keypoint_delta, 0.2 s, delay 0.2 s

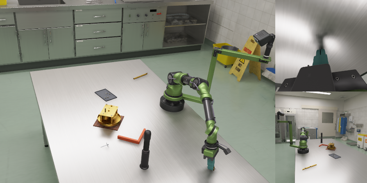R 453 1064 1118, 14 98 -12, 54 3 84, 1. Camera 1079, 3 50 87, 100 -7 0

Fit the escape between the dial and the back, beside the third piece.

R499482501503500504498500496
